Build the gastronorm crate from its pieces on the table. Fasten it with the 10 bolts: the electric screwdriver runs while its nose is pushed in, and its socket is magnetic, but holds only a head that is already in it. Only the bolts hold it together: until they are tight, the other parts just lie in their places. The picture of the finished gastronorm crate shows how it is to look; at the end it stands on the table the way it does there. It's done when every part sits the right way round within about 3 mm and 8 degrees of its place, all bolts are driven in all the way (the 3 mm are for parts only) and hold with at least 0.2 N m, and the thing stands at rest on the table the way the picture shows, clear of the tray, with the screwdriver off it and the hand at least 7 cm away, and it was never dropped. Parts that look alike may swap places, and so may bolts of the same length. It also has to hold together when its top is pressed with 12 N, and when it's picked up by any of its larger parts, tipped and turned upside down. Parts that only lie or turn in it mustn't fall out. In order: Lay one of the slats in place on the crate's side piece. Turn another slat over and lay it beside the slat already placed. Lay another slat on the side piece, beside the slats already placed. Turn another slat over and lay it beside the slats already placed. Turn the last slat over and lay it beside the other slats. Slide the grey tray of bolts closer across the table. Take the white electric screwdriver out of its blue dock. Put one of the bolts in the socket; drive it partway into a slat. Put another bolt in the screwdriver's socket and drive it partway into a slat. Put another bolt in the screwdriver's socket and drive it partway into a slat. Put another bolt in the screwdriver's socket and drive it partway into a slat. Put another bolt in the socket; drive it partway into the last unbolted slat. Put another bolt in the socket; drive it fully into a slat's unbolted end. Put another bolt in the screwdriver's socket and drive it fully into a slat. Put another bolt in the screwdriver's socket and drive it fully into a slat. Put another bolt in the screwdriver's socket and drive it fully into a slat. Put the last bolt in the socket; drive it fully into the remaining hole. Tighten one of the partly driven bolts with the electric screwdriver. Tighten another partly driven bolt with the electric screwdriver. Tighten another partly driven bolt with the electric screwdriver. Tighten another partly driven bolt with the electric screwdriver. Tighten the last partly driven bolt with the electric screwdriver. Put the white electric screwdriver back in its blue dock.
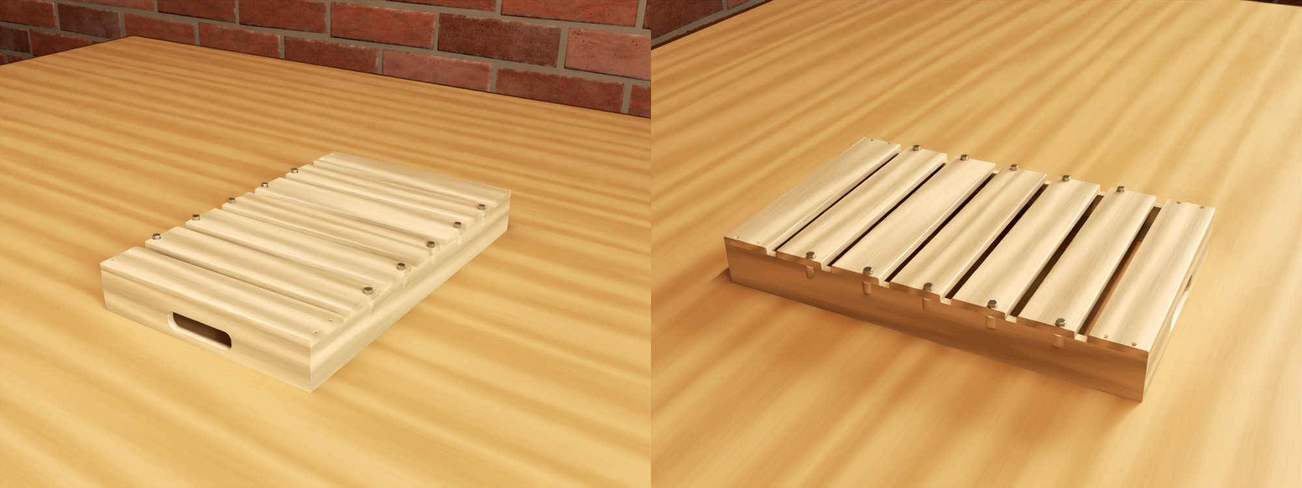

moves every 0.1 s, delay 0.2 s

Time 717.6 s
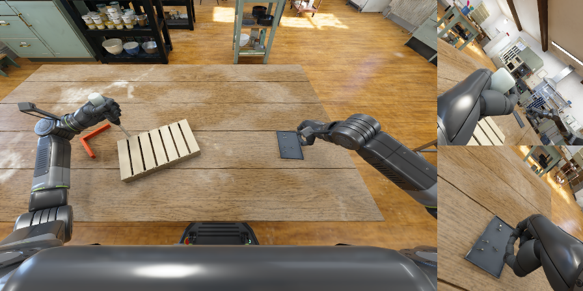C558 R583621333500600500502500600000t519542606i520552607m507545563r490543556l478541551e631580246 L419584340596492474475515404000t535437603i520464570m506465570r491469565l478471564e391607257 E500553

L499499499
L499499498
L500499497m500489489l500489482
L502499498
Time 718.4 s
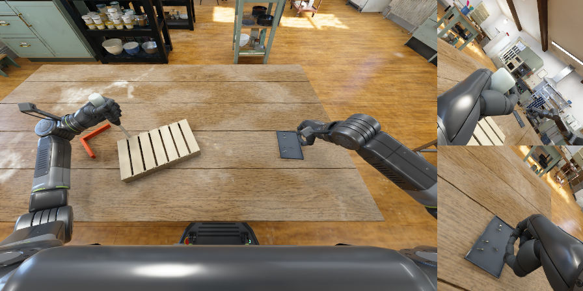C558 R583622333500600500502500600000t519542606i520552607m507545563r490543556l478541551e631580247 L419584340596492474475515404000t535437603i520464570m506465570r491469565l479471564e391607257 E500553

L499498498
L500499498
hold
L501499500
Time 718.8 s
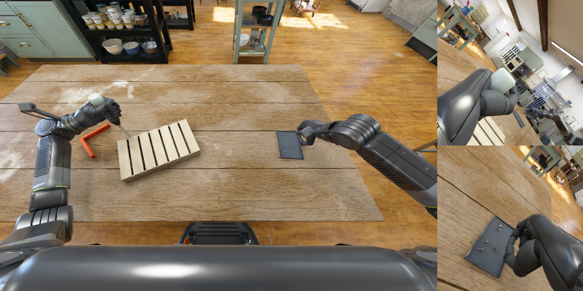C558 R583622333500600500502500600000t519542606i520552607m507545563r490543556l478541551e631580246 L419584339596492474475515404000t535437603i520464570m506465570r491469565l479471564e391607257 E500553

Ll499488483
hold
hold
hold
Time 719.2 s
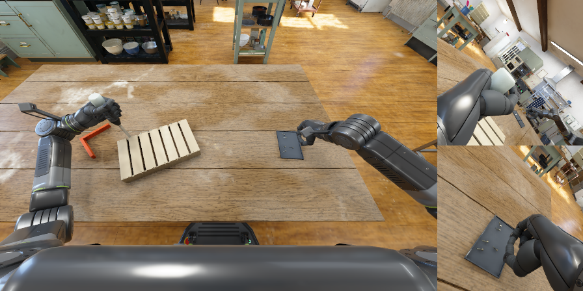C558 R583622333500600500502500600000t519542606i520552607m507545563r490543556l478541551e631580246 L419585339596492474475516404000t535437603i520464570m506465570r491469565l479471564e391607257 E500553

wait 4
L500500499
hold
L501501500
L502502500
L502503500r498488487
L502504500
hold
L500503500m499488489
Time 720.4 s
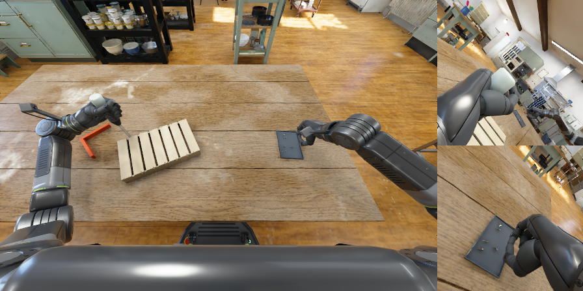C558 R583622333500600500502500600000t519542606i520552607m507545563r490543556l478541551e631580247 L420585340596493474475516404000t535437603i520464570m506465570r491469565l479471564e391607257 E500553

L500503500
hold
hold
Lr498487488
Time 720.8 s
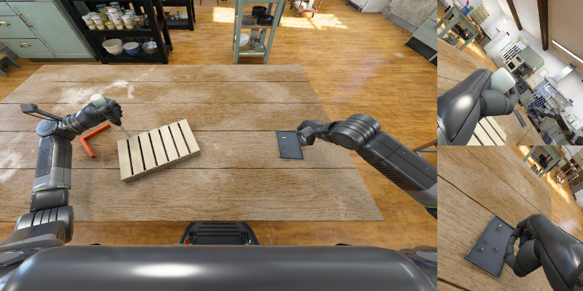C558 R583622333500600500502500600000t519542606i520552607m507545563r490543556l478541551e631580247 L420585340596493474475516404000t535437603i520464570m505465570r491470565l479471564e391607257 E500553

hold
hold
hold
hold
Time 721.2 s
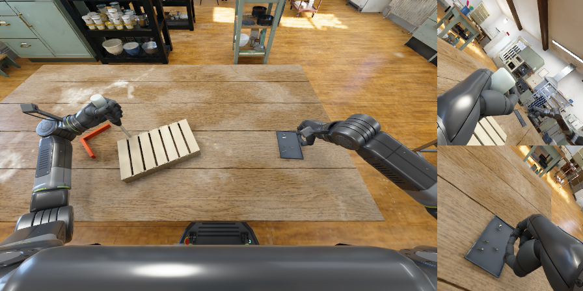C558 R583622333500600500502500600000t519542606i520552607m507545563r490543556l478541551e631580247 L420586340596493474475516404000t535437603i520464570m505465570r491469565l479471564e391607257 E500553

hold
hold
hold
hold
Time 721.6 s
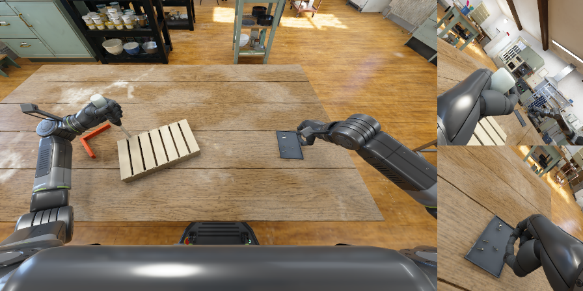C558 R583622333500600500502500600000t519542606i520552607m507545563r490543556l478541551e631580247 L420586340596493474475516404000t535437603i520464570m505465570r491469565l479471564e391607257 E500553

L500502500
Lr499487488
Ll499488484
hold
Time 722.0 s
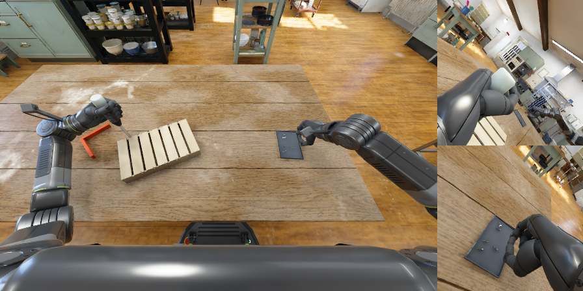C558 R583622333500600500502500600000t519542606i520552607m507545563r490543556l478541551e631580247 L420586340596493474475516404000t535437603i520464570m505465570r491469565l479471564e391607257 E500553

hold
Lm500489488
hold
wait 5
Ll499489483
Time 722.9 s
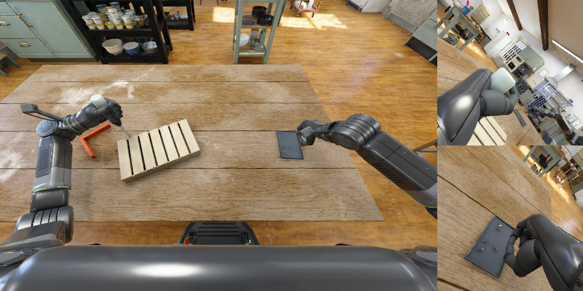C558 R583622333500600500502500600000t519542606i520552607m507545563r490543556l478541551e631580247 L420586339596493474475516404000t535437603i520464570m505465570r491469565l478471564e391607257 E500553

hold
hold
Li502491485
hold
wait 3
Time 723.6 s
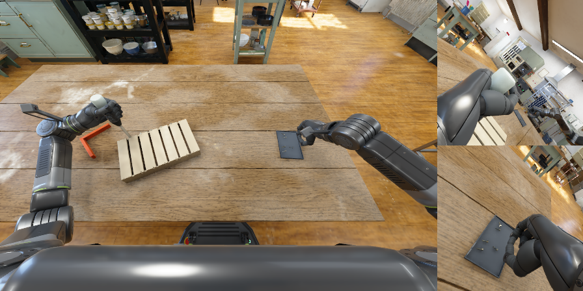C558 R583621333500600500502500600000t519542606i520552607m507545563r490543556l478541551e631580247 L420586339596493474475516404000t535437603i520464570m505465570r491469565l478471564e391607257 E500553

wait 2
Lr498488487
L501502500499500500500i501491486
L503502500500500502500
L505502500500501503500
L509504499501500506500
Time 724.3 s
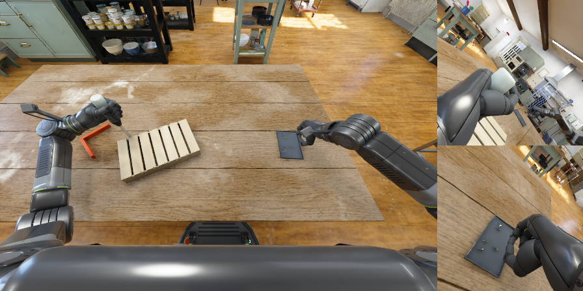C558 R583622333500600500502500600000t519542606i520552607m507545563r490543556l478541551e631580247 L420586339596494474475515404000t535437603i520464570m505465570r491469565l478471564e391607257 E500553

L514506497501500510500
L519509496502500514500e493497491
L522511496503500516500
L523514496503500517500
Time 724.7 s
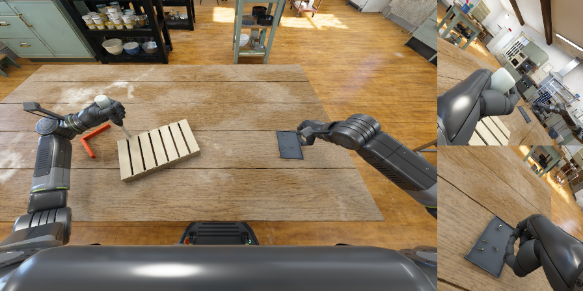C558 R583622333500600500502500600000t519542606i520552607m507545563r490543556l478541551e631580247 L425588339596506473473514405000t535437603i520464570m505465570r491469565l478471564e389606255 E500553

L523516496503500518500
L521515497502500517500
L518511497502499515500r498487488
L512505498502499510500
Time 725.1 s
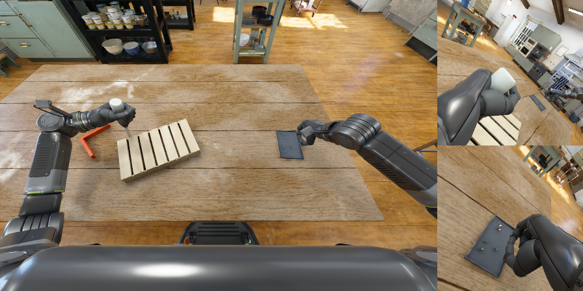C558 R583621333500600500502500600000t519542606i520552607m507545563r490543556l478541551e631580247 L434594337592529474469511405000t535437603i520464570m505465570r491469565l478471564e387604252 E500553

L508498499501499505500i501491486
L505493499500500503500
L504492499
L502494499501500501500
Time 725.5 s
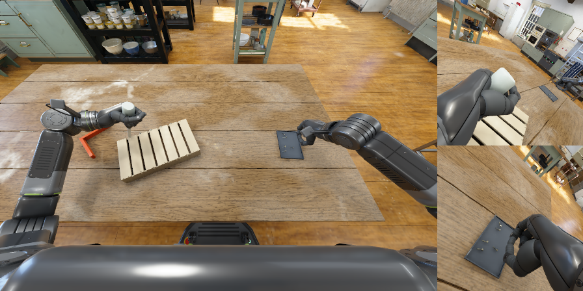C558 R583621333500600500502500600000t519542606i520552607m507545563r490543556l478541551e631580246 L439596336588540475469509405000t535437603i520464570m505465570r491469565l478471564e386603252 E500553

hold
hold
Lr499487488
hold
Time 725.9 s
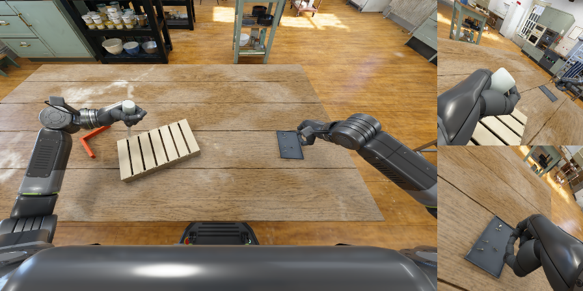C558 R583621333500600500502500600000t519542606i520552607m507545563r490543556l478541551e631580246 L440594336588541475469509405000t535437603i520464570m505465570r491469565l479471564e385603252 E500553

hold
hold
Ll500488482
hold
hold
hold
hold
Lm500488489
hold
hold
hold
hold
hold
Ll499489483
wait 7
Lm499489489
hold
hold
hold
hold
Li500491486
Lr498488488
hold
hold
hold
Li501491486
Lm500489488
hold
hold
hold
hold
hold
hold
Li502491486
hold
hold
hold
hold
hold
Lm500489489
Li501491486l500488483
hold
hold
Lr499487488
hold
hold
hold
Ll499489483
hold
R497500500501500501500t500510494i501491495m500500501r500499501l500500501
R491501499502500503500t501515490i502487491
R480504499505500505500t501513492i502489493m500500499r499500500l500501500
R469507500509500507500t501515490i502487491m500500499
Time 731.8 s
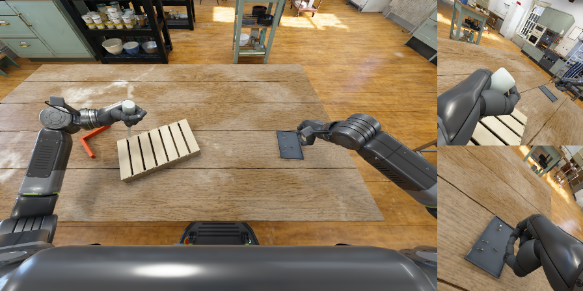C558 R582622333499600500502500600000t519542606i520551607m507545563r490543556l478541551e631581246 L440594336588541475469509405000t535437603i520464570m506465570r491469565l479471564e385603252 E500553

R460510500512500509500t501513491i502488492m499500500l501500500
R454511500515498510500t500506495i501494496m500500502r500500502l500499501
R452512500517496509500t500498499i500502500m500499506r501498507l501498504
R454511500517495506500t499495500i499505500m500499510r501497508l501498505
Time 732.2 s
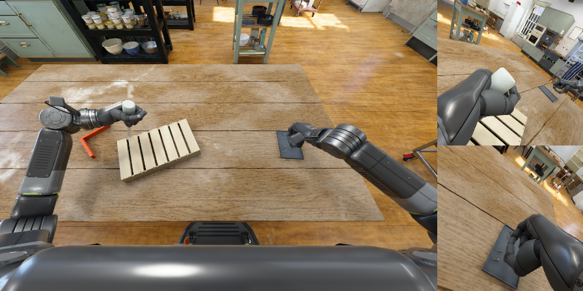C558 R569625334488598514502487599000t518543606i519551607m506545563r489543556l478542551e626592244 L440594336588541475469509405000t535437603i520464570m506465570r491469565l479471564e385603252 E500553

R459509500517493503500t499495500i499506501l501499504
R466506501516490500500r500499503
R475505502514488497500t500497500m500500502r500500502l500500502
R481503502512487494500m500500502
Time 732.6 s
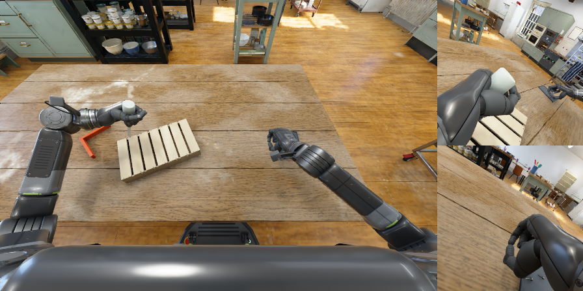C558 R550628332480591535496464593000t517538606i519556608m506544572r490540564l479540556e615604236 L439593333588541475468509406000t535437603i520464570m506465570r491469565l479471564e384602250 E500553

R487503502511486492500i500501500m500500501l500500502
R492501503509486491500
R497500504508485490500l500499502
R500498504506485489500
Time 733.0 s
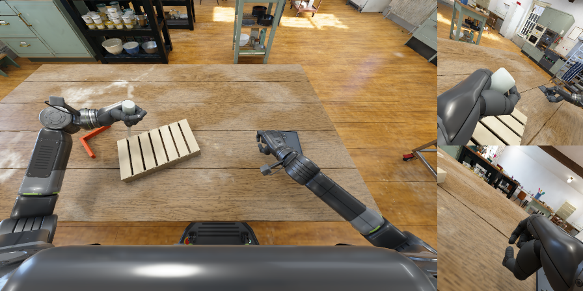C558 R542629333480587546475450583000t517536606i518558608m506544574r490540566l479540558e615604236 L439593333588541475468509406000t535437603i520464570m506465570r491469565l479471564e384602250 E500553

R502498504505485489500t500499500
R503497504504485489500
R505497503503484489500i500501499 Lr498488487
R507497503503484488500i500501500
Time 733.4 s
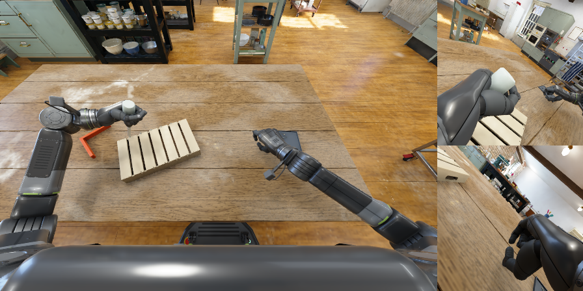C558 R542629335484585549451450571000t517536606i518558608m506544574r490540566l479539560e621595243 L439593333588541475468509406000t535437603i520464570m506465570r491469565l479471564e384602250 E500553

R508497503502485488500 Li500491486
R509497503501485488500
R510497503501485488500t500499500
R511497503500484489500 Li501491486
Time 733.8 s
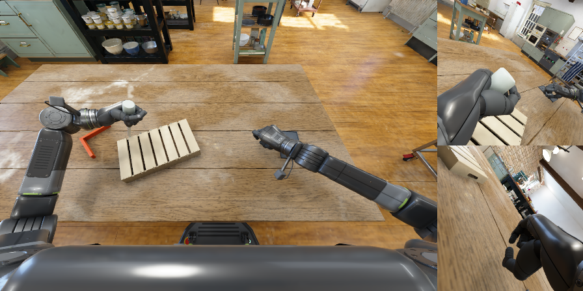C558 R544628337488586549428458556001t517535606i518559608m506544574r490540566l479539560e627581251 L439593333588541475468509406000t535436603i520464570m506465570r491470565l479471564e384602249 E500553

R511496503500484489500i500501500
R512495503499485488500
R512497502499485488500 Lr498487488
R513497501498484488500
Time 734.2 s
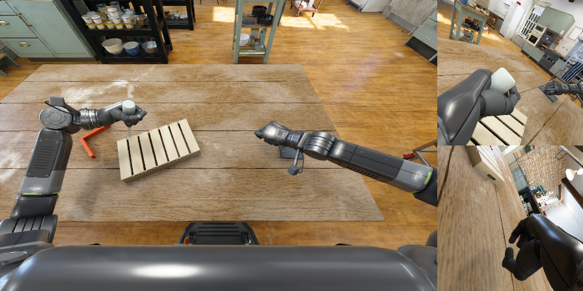C558 R549628341491588548412471537002t517535606i518559608m506544574r490540566l479539560e631567262 L440594336588541475469509405000t535437603i520464570m506465570r491470565l479471564e386603252 E500553

R513497501498484488500 Lm499488489
R512496500497484489500
R511497500496484489500e497493509 Ll499488484
R511497500496483489500
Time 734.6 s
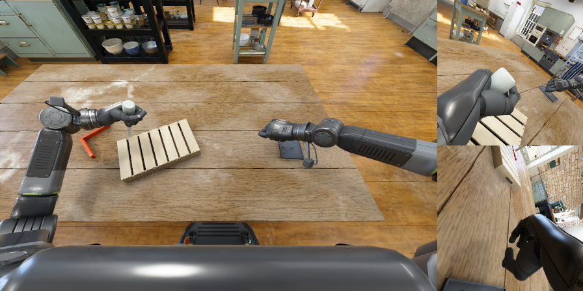C558 R555627342497590544402488518003t517535606i519560608m506544574r490540566l479539560e631559266 L440595336588541475469509405000t535436603i520464570m505465570r491469565l479471564e386603252 E500553

R512498500496483489500 Lr499487488
R512498500495484490500
R512498500495484490500 Lm500489489
R513499500494484490500
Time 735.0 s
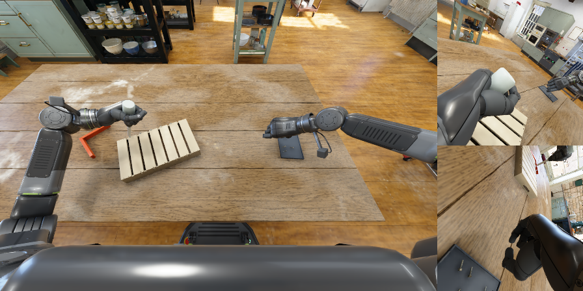C558 R560626342501592539400503495003t517535606i519560608m506544574r490540566l479539560e629557270 L440594336588541475469509405000t535436603i520464570m505465570r491469565l478471564e385603252 E500553

R513499500493484491500
R513499499493484491500 Li502491486l499489483
R513500499492484491500
R513501499491485492500e488495519
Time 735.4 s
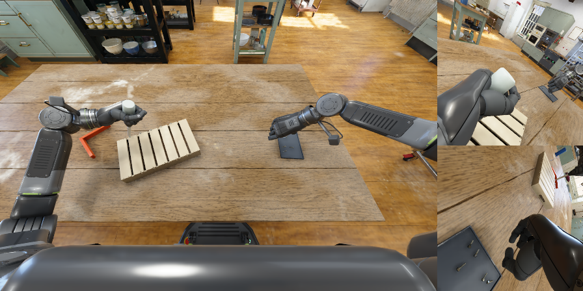C558 R565626342505595531405514471003t517535606i519560608m506544574r490540566l479539560e626557276 L440594336588541475469509405000t535436603i520464570m505465570r491469566l478471564e385603252 E500553

R512500498491485493500
R512500498490484493500
R511501497489484494500
R511502497489485495500 Li501491486
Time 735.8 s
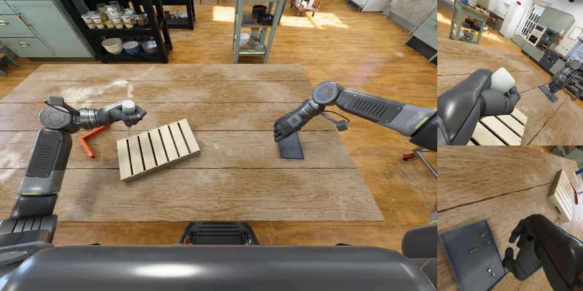C558 R570627341509597521416519449003t517535606i519560608m506544574r490540566l479539560e621555283 L440594336588541475469509405000t535437603i520464570m505465570r491469565l478471564e385603251 E500553

R510502496489485496500
R510503496488485496500
R509504496488485497500
R509505496488486498500
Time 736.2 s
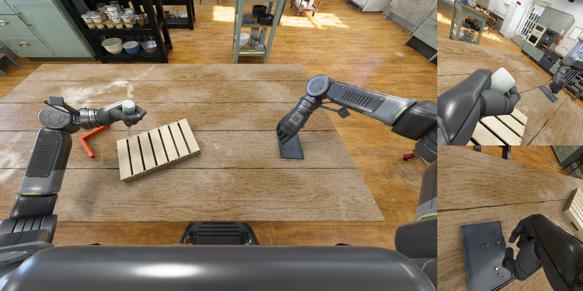C558 R574627336512599508431514429003t517535606i519560608m506544574r490540566l479539560e614555287 L439593333588541475468509406000t535437603i520464570m505465570r491469565l478471564e384601249 E500553

R508506496490488499500 Lm500489488
R507508497492490499500
R504509497494493499500
R502509498
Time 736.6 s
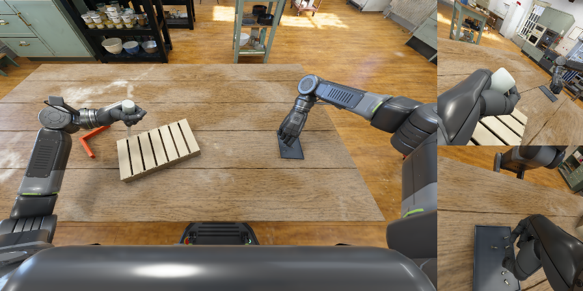C558 R578629334513599495445503416003t517535606i519560608m506544574r490540566l479539560e607558293 L439593333588541475468509406000t535437603i520464570m505465570r491469565l478471564e384601249 E500553

R501506499
Re497498502
hold
Lr498488487l500489482
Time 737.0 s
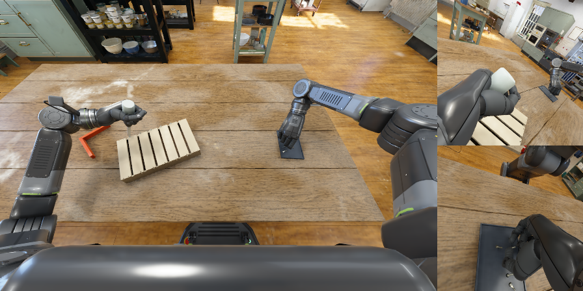C558 R578633333515599491449500414003t517535606i519560608m506544574r490540566l479539560e605560294 L439593333588541475468509406000t535437603i520464570m506465570r491469565l478471564e384601249 E500553

hold
hold
hold
hold
